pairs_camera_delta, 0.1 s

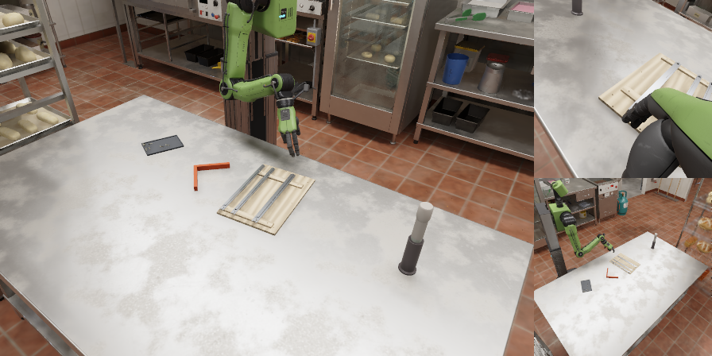R 110 -130 1470, 29 70 65, -15 70 -69, 96, tips 15 -12 123, 23 104 125, 6 106 125, -10 40 66. Base. Camera 845, 0 -81 -59

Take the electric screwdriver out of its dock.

position x=-9 y=+1 z=-1 rotation rx=+0.0 ry=+0.7 rz=+1.1 thumb thumb_x=+0 thumb_y=+0 thumb_z=+0 index index_x=+0 index_y=+2 index_z=-1 middle middle_x=+0 middle_y=+0 middle_z=+0 ring ring_x=+0 ring_y=+0 ring_z=+0 | base forward=+0 left=+0 turn_left=+5.3
